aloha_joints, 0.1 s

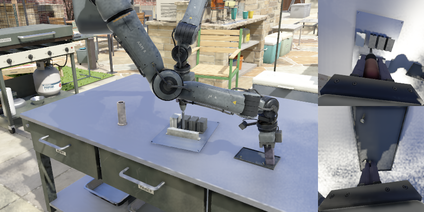R joints 25 6 -13 55 -15 -69 50, 585 -232 17, 16 -7 -99, 42 91 0, 4. L joints 90 3 -126 116 -61 -15 85, 285 42 161, 3 7 -100, 91 -42 -1, 34. Torso joints 539. Base. Camera 212 -1180 601, -2 93 -36, 100 1 -3
[1.573, 0.046, -2.206, 2.018, -1.060, -0.259, 1.483, 0.36, 0.442, 0.105, -0.230, 0.951, -0.261, -1.207, 0.864, 0.04, 0.539, 0.000, 0.000, 0.000]

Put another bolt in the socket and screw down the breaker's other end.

[1.568, 0.041, -2.210, 2.014, -1.061, -0.262, 1.484, 0.11, 0.453, 0.095, -0.211, 0.934, -0.273, -1.225, 0.860, 0.07, 0.538, 0.000, 0.000, 0.000]
